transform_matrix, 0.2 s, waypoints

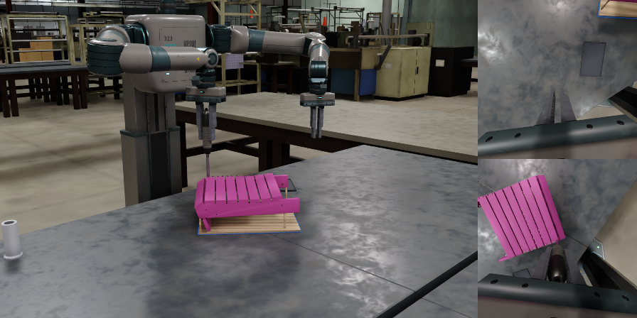R 456 -138 242, 0 0 -100, -92 -38 0, 30. L 505 379 181, 0 0 -100, -48 -88 0, 12. Base. Camera 1766 -1172 582, -72 65 -24, 67 74 -1
right matrix: 0.383 -0.924 -0.001 0.456 -0.924 -0.383 0.001 -0.138 -0.001 0.000 -1.000 0.242; gripper: 0.030
left matrix: 0.879 -0.477 -0.001 0.505 -0.477 -0.879 -0.005 0.379 0.002 0.005 -1.000 0.181; gripper: 0.012
base: 0.000 0.000 0.000

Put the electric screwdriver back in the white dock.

right matrix: 0.383 -0.924 0.002 0.456 -0.924 -0.383 0.000 -0.138 0.001 -0.001 -1.000 0.243; gripper: 0.000
left matrix: 0.879 -0.477 -0.001 0.505 -0.477 -0.879 -0.004 0.379 0.001 0.004 -1.000 0.180
